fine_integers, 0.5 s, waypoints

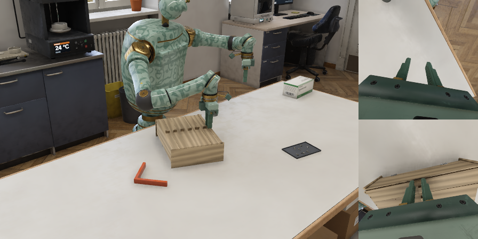R 503 -284 106, 0 0 -100, 71 -71 0, 17. L 472 251 167, 0 0 -100, -35 94 0, 39. Base. Camera 1163 -1706 834, -45 79 -41, 87 50 0
50348,-28433,10625,-28995,-12025,29,1686,47233,25108,16738,5534,-30920,-11,3934,0,0,0

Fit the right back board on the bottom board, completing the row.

50240,-28539,11186,-28995,-12025,31,32,47218,25116,16744,5535,-30921,-11,3934,-5,-3,-1
